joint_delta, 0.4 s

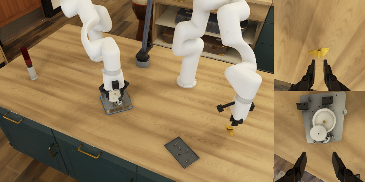R joints 8 30 41 100 -22 59 -164, 479 50 897, 0 0 -100, -66 76 0, 63. L joints -39 5 -11 139 2 36 -116, 335 649 838, 0 0 -100, -91 -41 0, 21. Camera 1240 533 1739, -67 -31 -68, -43 90 0

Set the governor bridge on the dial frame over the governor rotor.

R494492499505506500510500
